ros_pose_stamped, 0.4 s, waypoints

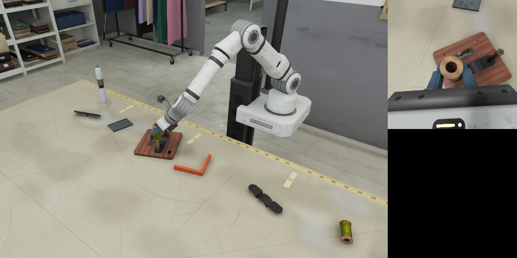R -291 -565 126, -65 -6 -75, -9 100 0, 33. Base. Camera 473 -1322 844, -49 67 -55, 80 60 0
pose: {position: {x: -0.2914, y: -0.5653, z: 0.1262}, orientation: {x: 0.040, y: -0.936, z: 0.016, w: 0.350}}
gripper: {position: 0.0327}
base: {forward: 0.0000, left: 0.0000, turn_left: 0.000}

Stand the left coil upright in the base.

pose: {position: {x: -0.2917, y: -0.5654, z: 0.0944}, orientation: {x: 0.039, y: -0.938, z: 0.016, w: 0.345}}
gripper: {position: 0.0000}
